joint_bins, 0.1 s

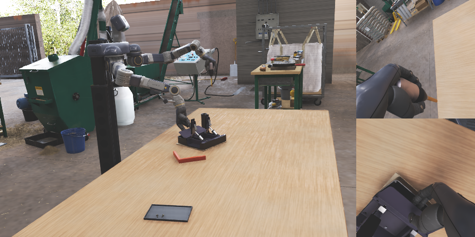R joints 56 78 -104 58 71 -56 -139, 608 -503 74, 73 -44 -53, -47 24 -85, 8, tips 16 38 123, 24 62 126, 6 61 125, -10 43 56, -22 42 51. L joints 43 90 -72 69 59 -79 41, 653 309 301, 0 0 -100, -96 -30 0, 27, tips 15 -23 124, 24 -66 126, 7 -66 126, -10 -43 56, -22 -42 51. Torso joints 566. Base. Camera 935 -2326 580, -20 95 -23, 98 20 -6

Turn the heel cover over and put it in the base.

124 128 131 119 136 121 119 23 128 128 128 128 128 128 128 128 128 128 128 128 128 128 128 128 128 128 128 128 128 128 33 128 128 128 128 128 128 128 128 128 128 128 128 128 128 128 128 128 128 128
